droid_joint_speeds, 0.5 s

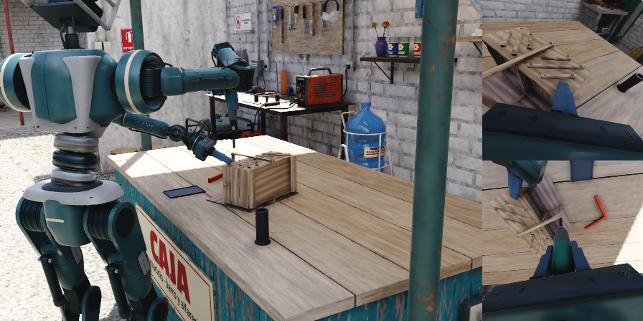R joints 87 40 -73 77 -105 101 -110, 575 -278 345, 13 -10 -99, 58 82 -1, 32. L joints 66 -12 -102 62 -94 12 -16, 421 -312 169, 12 -87 -47, -99 -13 -1, 0. Torso joints 468. Base. Camera -1197 -972 599, 91 34 -24, 35 -94 -3

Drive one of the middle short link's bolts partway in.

[0.00, 0.00, 0.00, 0.00, 0.00, 0.00, 0.00, 1.00, 0.00, 0.00, 0.00, 0.00, 0.00, 0.00, 0.00, 1.00, 0.000, 0.000, 0.000, 0.000]
